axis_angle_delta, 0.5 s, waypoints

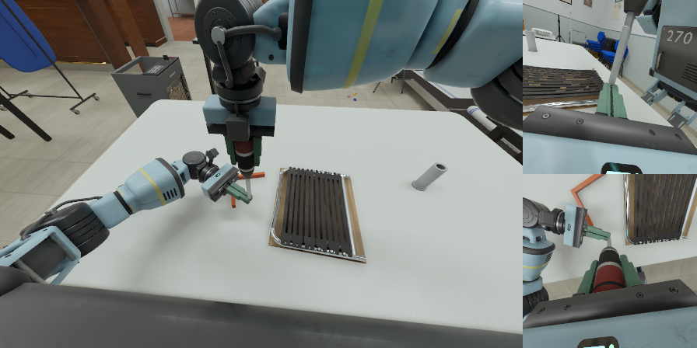R 451 61 276, -4 0 -100, 1 -100 0, 37. L 459 70 113, -49 -87 -4, -87 49 1, 2. Base. Head 5 50. Camera 197 7 531, 64 5 -76, 8 -100 0

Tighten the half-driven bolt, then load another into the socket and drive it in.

right position: 0.0 0.0 0.1; rotation: 0.00 0.00 -1.00 21.7; gripper: 2.5
left position: 0.0 0.0 0.0; rotation: 0.02 -0.99 -0.14 0.2; gripper: 0.0
base: 0.0 0.0 0.0
